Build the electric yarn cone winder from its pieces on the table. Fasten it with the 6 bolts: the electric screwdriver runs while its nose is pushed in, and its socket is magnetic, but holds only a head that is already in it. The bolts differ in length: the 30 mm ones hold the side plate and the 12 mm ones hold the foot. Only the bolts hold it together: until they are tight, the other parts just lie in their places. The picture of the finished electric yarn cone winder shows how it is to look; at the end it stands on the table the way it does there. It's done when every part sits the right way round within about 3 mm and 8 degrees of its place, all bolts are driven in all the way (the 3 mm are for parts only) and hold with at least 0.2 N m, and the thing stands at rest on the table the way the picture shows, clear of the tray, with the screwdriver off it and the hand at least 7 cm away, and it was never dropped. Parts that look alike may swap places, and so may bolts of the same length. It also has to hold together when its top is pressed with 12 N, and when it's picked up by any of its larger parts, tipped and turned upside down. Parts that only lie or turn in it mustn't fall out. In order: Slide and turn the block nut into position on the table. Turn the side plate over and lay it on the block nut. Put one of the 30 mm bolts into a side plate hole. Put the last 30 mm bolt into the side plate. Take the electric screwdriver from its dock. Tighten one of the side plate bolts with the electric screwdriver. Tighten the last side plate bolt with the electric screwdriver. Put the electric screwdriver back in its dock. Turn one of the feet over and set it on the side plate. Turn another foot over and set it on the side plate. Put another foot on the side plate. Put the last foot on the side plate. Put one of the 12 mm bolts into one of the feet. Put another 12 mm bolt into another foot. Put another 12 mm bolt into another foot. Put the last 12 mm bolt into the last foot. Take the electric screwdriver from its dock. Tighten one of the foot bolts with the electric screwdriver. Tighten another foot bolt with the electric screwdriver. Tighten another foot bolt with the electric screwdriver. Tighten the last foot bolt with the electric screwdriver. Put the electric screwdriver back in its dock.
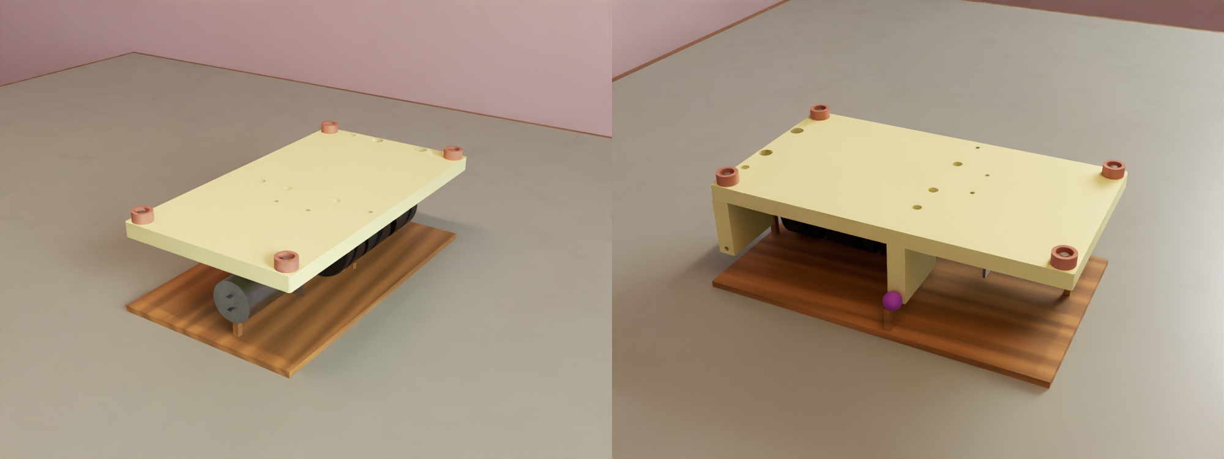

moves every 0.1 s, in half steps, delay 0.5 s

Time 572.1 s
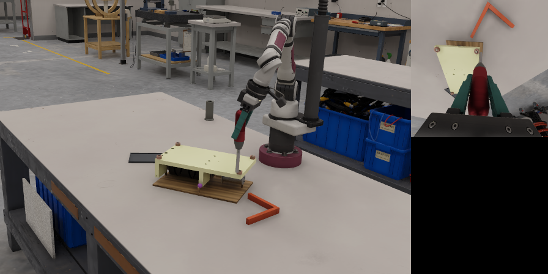C519 R528620606469594514458500409033

hold
hold
hold
hold
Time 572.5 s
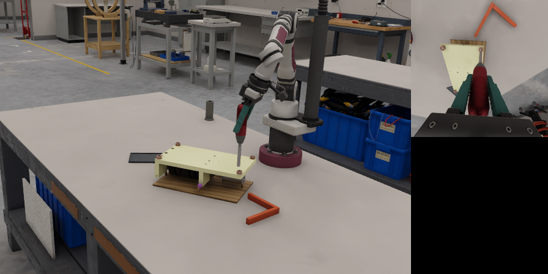C519 R530617611469594514458499409033

hold
hold
hold
hold
hold
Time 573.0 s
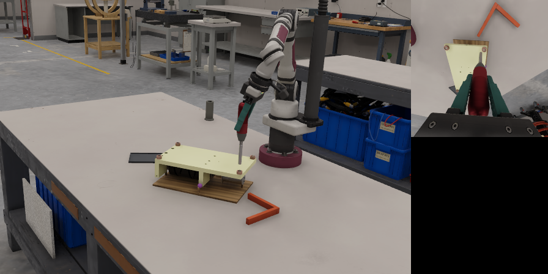C519 R531617612469594514458500409033

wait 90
R501502496
R502506486
R503512482
R503516484
R500512490
hold
hold
hold
hold
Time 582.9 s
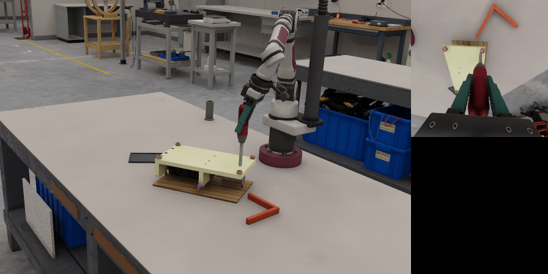C519 R531619610469594515458500409033

hold
hold
R502500500
hold
R500500500
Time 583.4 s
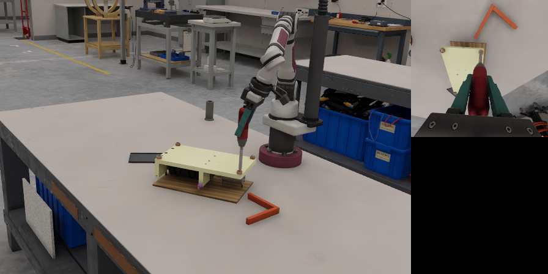C519 R531620609469594514458500409033

hold
hold
hold
R500500500
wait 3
R502500500
hold
hold
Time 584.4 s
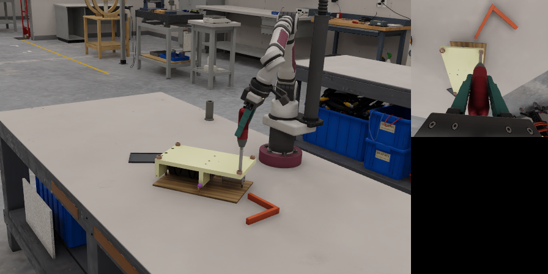C519 R531621609469594514458500409033

hold
R500500500
hold
R498500500
hold
